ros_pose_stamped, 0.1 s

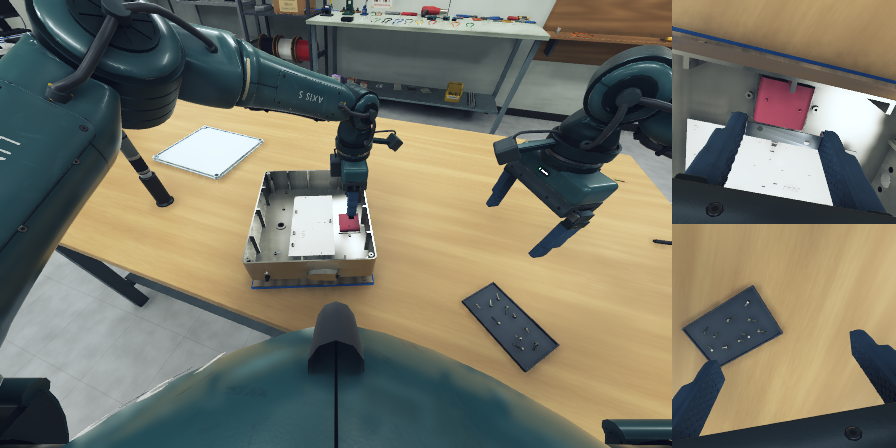R 378 -298 198, 0 0 -100, 98 18 0, 102. L 522 -33 118, 0 0 -100, -100 -4 0, 60. Base. Head 0 48. Camera 108 0 496, 67 0 -74, 0 -100 0
right_pose: {position: {x: 0.3784, y: -0.2984, z: 0.1981}, orientation: {x: 0.642, y: 0.767, z: 0.002, w: 0.000}}
right_gripper: {position: 0.1024}
left_pose: {position: {x: 0.5223, y: -0.0332, z: 0.1183}, orientation: {x: 0.722, y: -0.692, z: -0.002, w: 0.001}}
left_gripper: {position: 0.0597}
base: {forward: 0.0000, left: 0.0000, turn_left: 0.000}
head: {pan: 0.000, tilt: 0.839}

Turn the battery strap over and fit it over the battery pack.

right_pose: {position: {x: 0.3785, y: -0.2983, z: 0.1977}, orientation: {x: 0.642, y: 0.767, z: 0.002, w: 0.000}}
left_pose: {position: {x: 0.5222, y: -0.0342, z: 0.0880}, orientation: {x: 0.722, y: -0.692, z: -0.001, w: 0.001}}
left_gripper: {position: 0.0466}
base: {forward: 0.0001, left: 0.0001, turn_left: 0.000}
